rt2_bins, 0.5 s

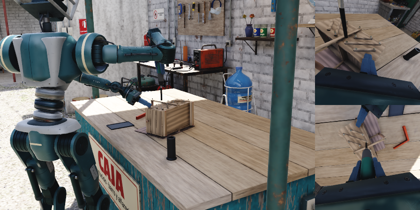R 505 -357 342, 13 -10 -99, 58 82 -1, 32. L 421 -312 169, 12 -88 -47, -99 -13 0, 0. Base. Camera -1197 -972 599, 91 34 -24, 34 -94 -3

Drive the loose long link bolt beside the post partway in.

0 82 108 129 128 128 128 255 128 128 128 128 128 128 255 128 128 128
